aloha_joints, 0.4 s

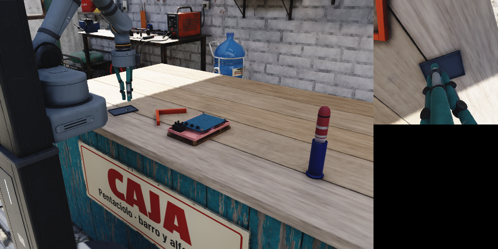R joints -85 79 30 110 -13 46 73, 421 190 830, -1 -1 -100, -98 -19 1, 17. Torso joints 675. Base. Camera -362 -892 1242, 67 63 -38, 68 -73 -2
[-1.487, 1.385, 0.529, 1.922, -0.222, 0.811, 1.275, 0.13, 0.675, 0.000, 0.000, 0.000]

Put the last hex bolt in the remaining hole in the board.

[-1.505, 1.386, 0.570, 1.930, -0.193, 0.742, 1.289, 0.13, 0.675, 0.000, 0.000, 0.000]
